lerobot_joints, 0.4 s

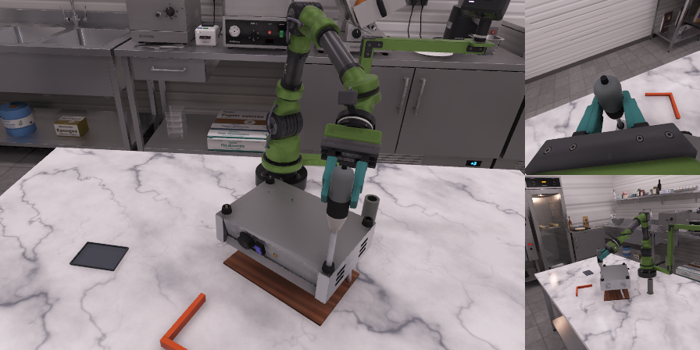R joints -34 8 -14 102 -70 39 -112, 524 92 324, 82 -22 -53, -26 -97 0, 36. Camera 1017 -8 666, -85 -4 -53, -6 100 2
{"j1.pos": -34.3, "j2.pos": 8.3, "j3.pos": -13.6, "j4.pos": 101.8, "j5.pos": -69.7, "j6.pos": 38.6, "j7.pos": -112.2, "grip.pos": 38}

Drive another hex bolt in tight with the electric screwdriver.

{"j1.pos": -34.3, "j2.pos": 8.6, "j3.pos": -13.6, "j4.pos": 102.1, "j5.pos": -69.8, "j6.pos": 38.5, "j7.pos": -111.9, "grip.pos": 0}
